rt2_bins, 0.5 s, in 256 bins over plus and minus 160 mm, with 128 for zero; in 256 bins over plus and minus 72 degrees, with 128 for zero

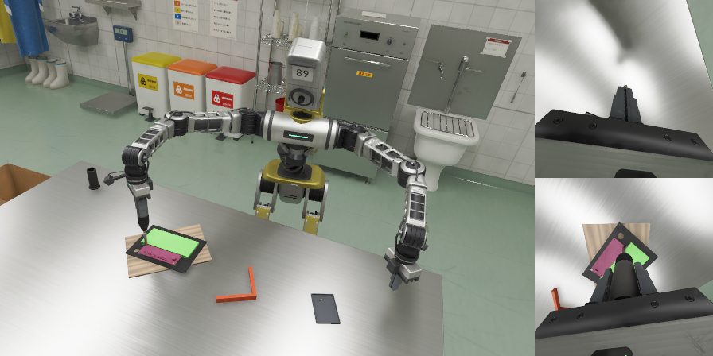R 512 -482 186, 0 0 -100, -72 -69 0, 38. L 561 390 107, -1 0 -100, 87 50 0, 2. Base. Camera 1436 53 986, -84 -10 -53, -17 98 9

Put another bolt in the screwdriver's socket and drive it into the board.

0 107 144 131 114 113 129 191 128 128 128 128 128 128 253 128 128 128
